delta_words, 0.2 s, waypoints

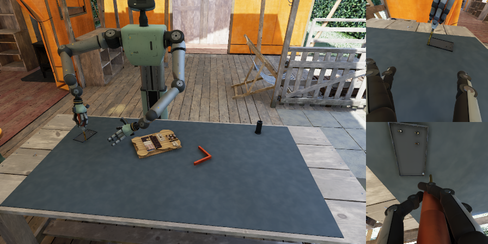R -712 854 1386, 2 96 -29, 96 -9 -25, 25, tips 0 -14 143, 23 -9 143, 0 29 147, -23 -1 145. L -472 899 1335, -91 42 8, 9 0 100, 126, tips 0 76 145, 23 -102 130, 0 -74 147, -23 -102 129. Base. Camera 987, 0 52 86, 100 0 0

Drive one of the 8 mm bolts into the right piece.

R right 1 down 6 away 17 tipnear 5 cw 21 tipright 8 close 15t500526485i500497499m500470488r500496499 L right 0t500500500i500499498 B500500500
